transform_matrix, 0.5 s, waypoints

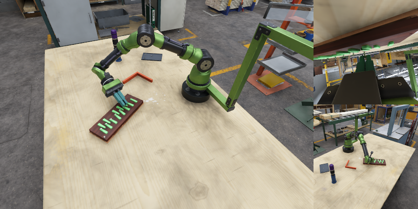R 420 -29 820, -30 83 -48, -94 -34 0, 6. Camera 520 583 1430, -29 -63 -72, -91 41 1
matrix: 0.159 -0.942 -0.296 0.420 -0.451 -0.336 0.827 -0.029 -0.878 0.002 -0.478 0.820; gripper: 0.006

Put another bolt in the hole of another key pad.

matrix: 0.151 -0.939 -0.308 0.420 -0.422 -0.343 0.839 -0.028 -0.894 0.003 -0.448 0.815; gripper: 0.000
